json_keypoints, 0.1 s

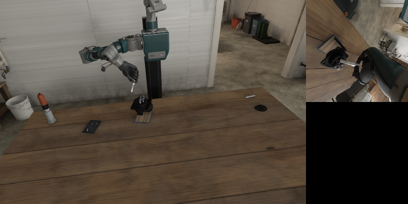R 511 -163 239, 70 44 -55, -71 49 -51, 0, tips 18 37 106, 19 57 107, 6 45 63, -10 43 56, -22 42 51. Base. Camera 1514 -135 761, -83 6 -56, 11 99 -6
{"arm": {"points": [426.5, -215.9, 305.6, 518.1, -167.6, 244.1, 504.0, -157.8, 234.0], "thumb": [18.0, 36.7, 106.0], "index": [18.6, 57.0, 107.0], "middle": [6.4, 45.0, 62.9], "ring": [-9.8, 43.0, 56.2], "little": [-22.2, 41.6, 50.6]}, "base": [0.0, 0.0, 0.000]}

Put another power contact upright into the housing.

{"arm": {"points": [445.8, -208.2, 297.5, 537.5, -156.8, 238.8, 523.4, -147.0, 228.6], "thumb": [18.7, 41.9, 103.1], "index": [19.4, 52.8, 104.4], "middle": [6.4, 44.8, 63.2], "ring": [-9.8, 43.1, 56.1], "little": [-22.0, 41.6, 50.5]}, "base": [0.0, 0.2, 0.000]}
